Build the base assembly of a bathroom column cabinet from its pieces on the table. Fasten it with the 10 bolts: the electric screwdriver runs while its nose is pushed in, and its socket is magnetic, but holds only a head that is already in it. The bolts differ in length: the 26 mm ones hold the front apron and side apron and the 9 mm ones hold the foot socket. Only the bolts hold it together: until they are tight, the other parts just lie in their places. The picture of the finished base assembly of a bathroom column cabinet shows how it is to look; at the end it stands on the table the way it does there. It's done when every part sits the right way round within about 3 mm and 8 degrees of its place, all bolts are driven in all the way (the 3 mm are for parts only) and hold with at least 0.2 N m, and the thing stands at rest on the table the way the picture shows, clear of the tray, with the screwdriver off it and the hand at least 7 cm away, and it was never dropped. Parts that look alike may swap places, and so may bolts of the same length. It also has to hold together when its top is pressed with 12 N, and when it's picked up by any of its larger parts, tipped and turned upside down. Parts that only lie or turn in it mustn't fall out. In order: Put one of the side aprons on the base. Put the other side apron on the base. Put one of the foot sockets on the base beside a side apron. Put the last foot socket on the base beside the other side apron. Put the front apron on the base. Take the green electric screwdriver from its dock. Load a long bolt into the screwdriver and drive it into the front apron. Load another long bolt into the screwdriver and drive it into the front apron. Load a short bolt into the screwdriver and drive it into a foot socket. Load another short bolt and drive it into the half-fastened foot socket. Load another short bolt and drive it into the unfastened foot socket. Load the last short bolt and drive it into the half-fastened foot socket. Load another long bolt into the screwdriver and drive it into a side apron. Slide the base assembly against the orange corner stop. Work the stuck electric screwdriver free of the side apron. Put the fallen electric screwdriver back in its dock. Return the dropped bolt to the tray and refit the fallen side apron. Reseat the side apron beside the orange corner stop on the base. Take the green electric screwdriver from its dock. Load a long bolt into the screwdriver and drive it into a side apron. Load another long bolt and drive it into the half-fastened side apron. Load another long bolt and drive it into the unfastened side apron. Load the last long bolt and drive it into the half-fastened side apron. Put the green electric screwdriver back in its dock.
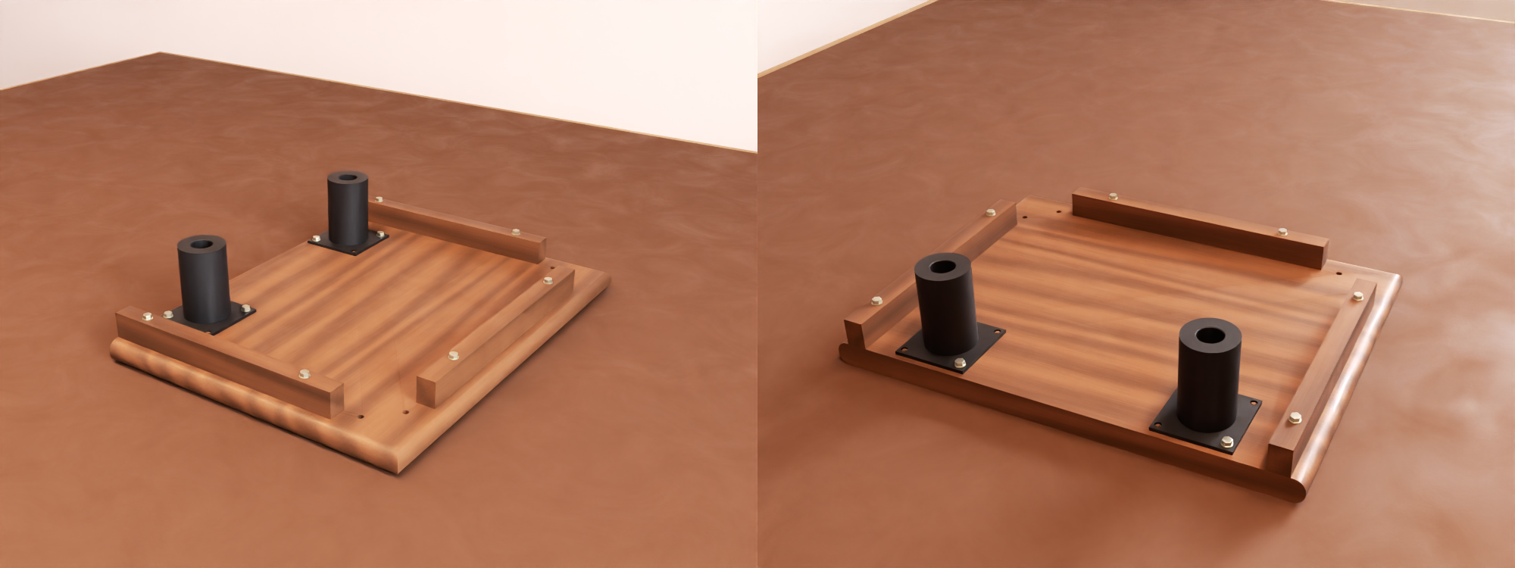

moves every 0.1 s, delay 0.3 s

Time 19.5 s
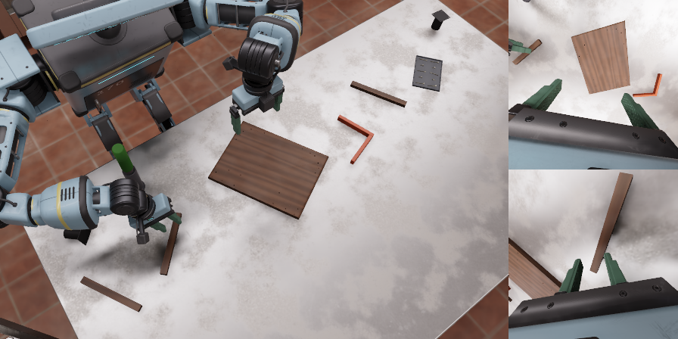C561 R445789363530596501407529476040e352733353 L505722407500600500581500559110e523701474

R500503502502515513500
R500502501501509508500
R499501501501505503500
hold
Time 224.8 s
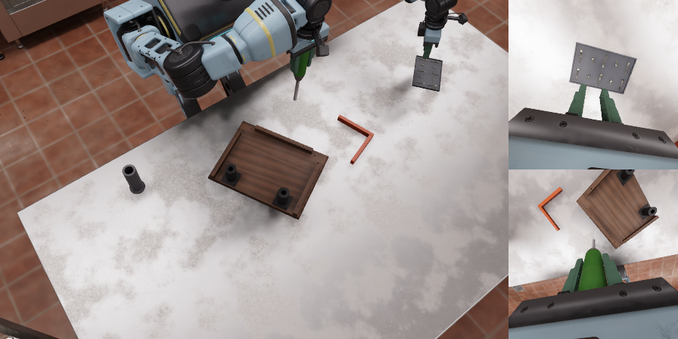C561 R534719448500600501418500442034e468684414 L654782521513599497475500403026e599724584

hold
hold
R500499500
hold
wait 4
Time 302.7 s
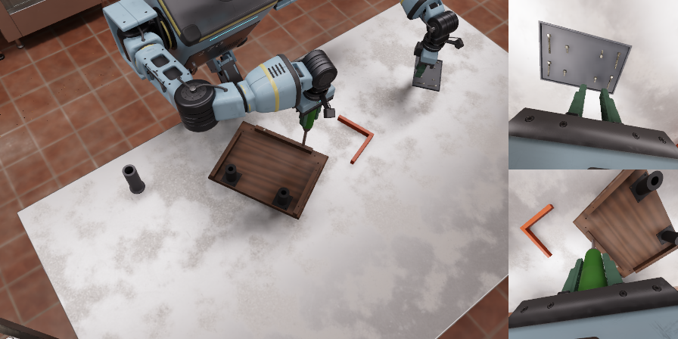C561 R542756431500600501418501442033e469706406 L649794510499600500473500404026e605722571

hold
R500505499
R500505499
hold
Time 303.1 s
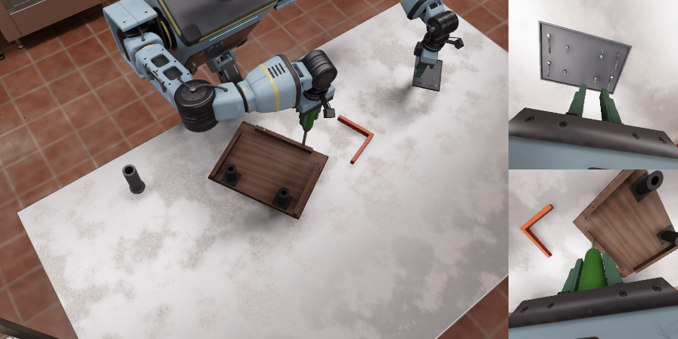C561 R542757431500600500418500442033e469706406 L649794510499600500473500404026e605722571

hold
R500506499
hold
hold
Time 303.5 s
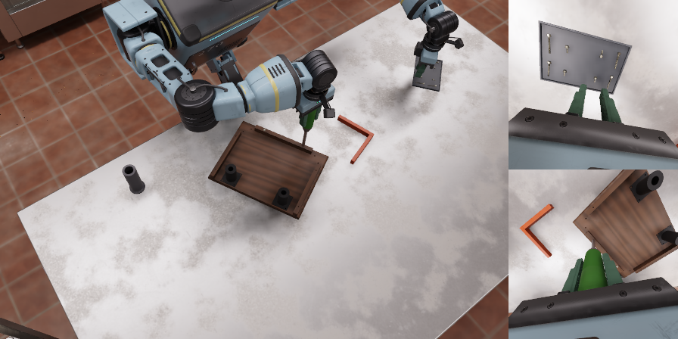C561 R542757431500600500418501442033e469707406 L649794510499600500473500404026e605722571

hold
hold
hold
hold
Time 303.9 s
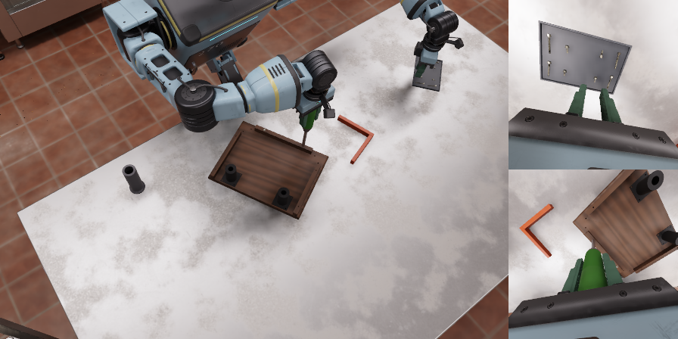C561 R542757431500600501418501442033e469707406 L649794510499600500473500404026e605722571

R500506500
hold
R500505499
R500505499
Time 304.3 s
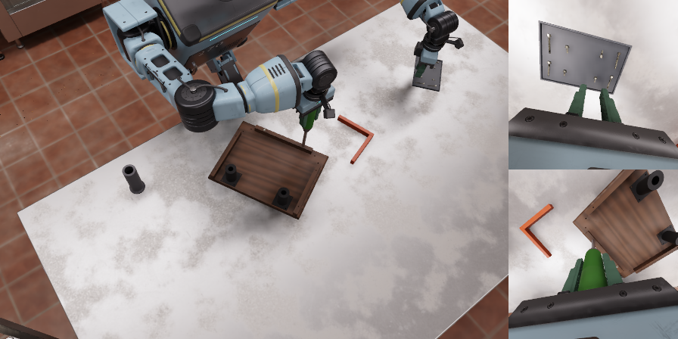C561 R542757431500600500418501442033e469707406 L649794510499600500473500404026e605722571

hold
hold
R500506499
hold
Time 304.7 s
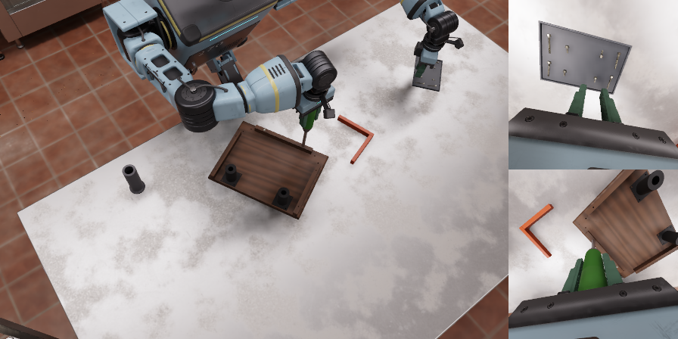C561 R542757431500600500418501442033e469707406 L649794510499600500473500404026e605722571

hold
hold
hold
hold
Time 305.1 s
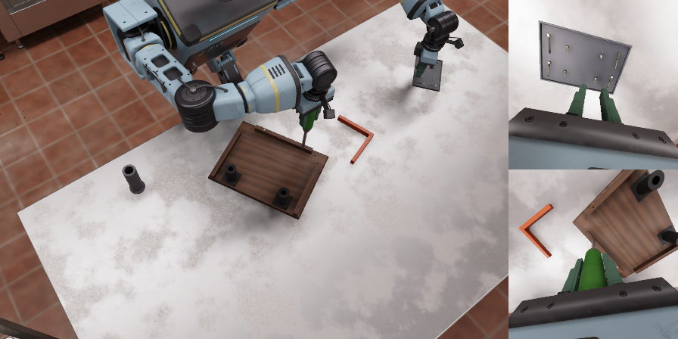C561 R542757431500600501418501442033e469707406 L649794510499600500473500404026e605722571

hold
R500505499499500500500
Re505541498
hold
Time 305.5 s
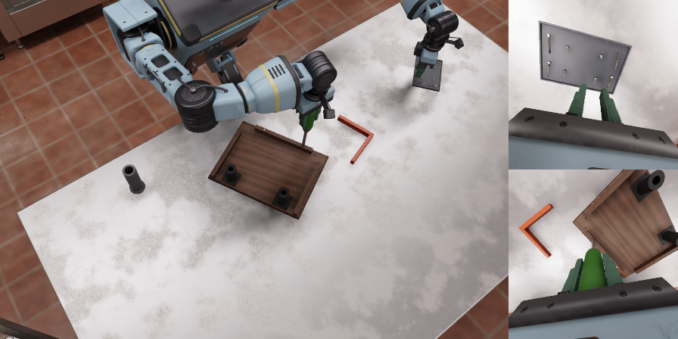C561 R542757431500600500419501441033e469707406 L649794510499600500473500404026e605722571

hold
hold
hold
R500506499
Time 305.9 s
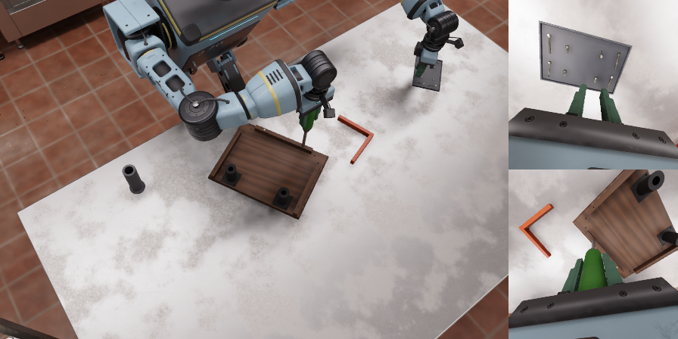C561 R542757431500600501419501442033e471717405 L649794510499600500473500404026e605722571

hold
hold
hold
hold
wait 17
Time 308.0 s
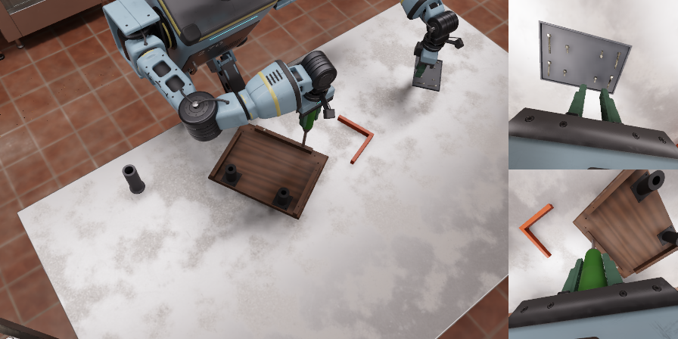C561 R542757431500600500419501442033e471717405 L649794510499600500473500404026e605722571

hold
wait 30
R500502499 L501501499500500500490
R500489500 L502504499
R500477500e500477502 L503507499500500500491
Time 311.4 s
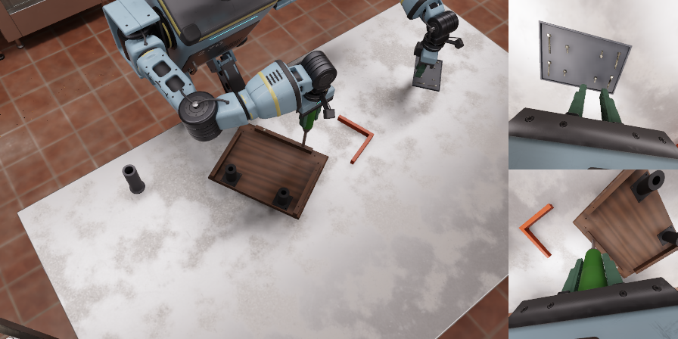C561 R542757431500600500419501442033e471717405 L649794510499600500473500404026e605722571

R500478501 L503509500e501503496
R499486501 L503508501
R500493501 L502508500
L500509500
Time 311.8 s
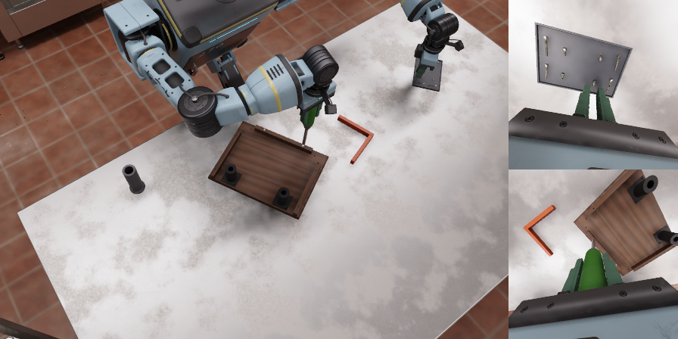C561 R542751431500600500419500442033e471710406 L650797510499600501473500404013e605723570

L500504499
hold
R500499500 L499500501500500500487
hold
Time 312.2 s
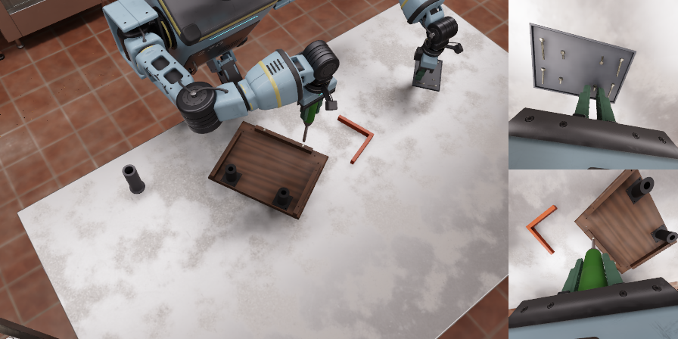C561 R542749431500600500419500442033e471709406 L651799510499600500473500404013e605723569

hold
hold
hold
hold
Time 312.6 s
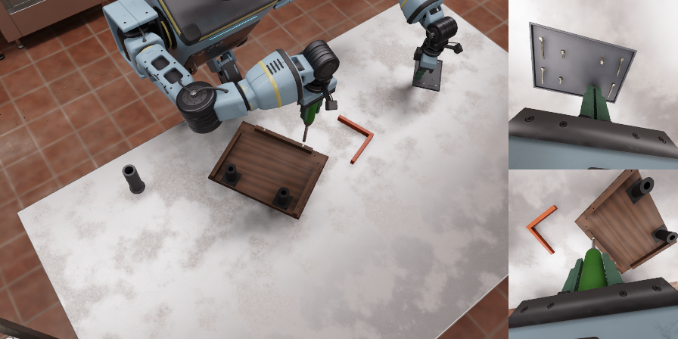C561 R542749431500600500419500442033e471709406 L651799510499600500473500404002e605723569

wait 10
L500497500
L499492500
L496483497498503500500
L491475494495506499500
L477477486490511498500
L461486476485517498500
